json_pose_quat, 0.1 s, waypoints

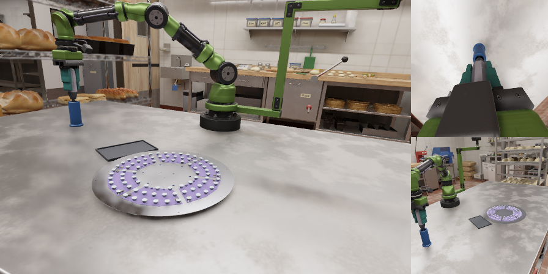R 299 -473 146, 0 -1 -100, -97 -25 0, 30. Camera 933 319 263, -88 -36 -30, -39 92 5
{"arm": {"position": [0.299, -0.473, 0.146], "rotation": [0.003, 0.790, -0.613, 0.000], "gripper": 0.030}}

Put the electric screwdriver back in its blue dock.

{"arm": {"position": [0.298, -0.472, 0.135], "rotation": [0.003, 0.790, -0.613, -0.001], "gripper": 0.001}}
